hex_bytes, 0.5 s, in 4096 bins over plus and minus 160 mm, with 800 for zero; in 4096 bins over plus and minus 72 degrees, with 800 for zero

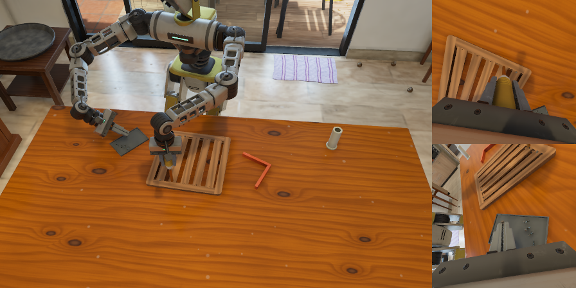R -395 1112 992, 79 60 -5, -33 36 -87, 2. L -177 1028 770, 0 100 -1, -100 0 -2, 31. Base. Camera 1171, 0 77 64, 100 0 0

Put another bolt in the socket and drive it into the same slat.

7F87F77B782D8DA56DFFF800800800800800800CE7800800800
